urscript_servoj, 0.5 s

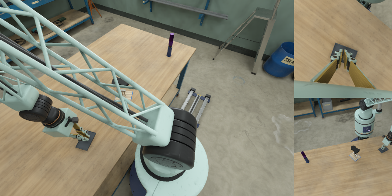R joints -17 47 136 -20 8 7, 478 118 40, -16 -10 -98, -50 87 0, 6. Torso joints 166. Base. Camera 19 149 825, 31 -49 -81, -84 -54 0
servoj([-0.2926, 0.8202, 2.3780, -0.3450, 0.1320, 0.1181])
rq_move(246)
set_torso([0.166])
set_base([0.000, 0.000, 0.0000])

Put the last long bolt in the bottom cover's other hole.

servoj([-0.1825, 0.7855, 2.2069, -0.0233, 0.5896, 0.0894])
rq_move(248)
